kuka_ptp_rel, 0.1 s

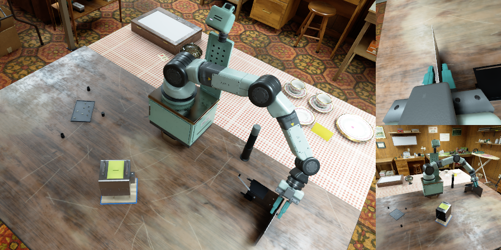R joints -96 71 -12 63 -42 56 119, 158 588 111, 71 0 -71, 0 -100 0, 20. Camera 862 542 1198, -58 -33 -75, -59 80 10

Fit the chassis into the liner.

GRIP(2.0)
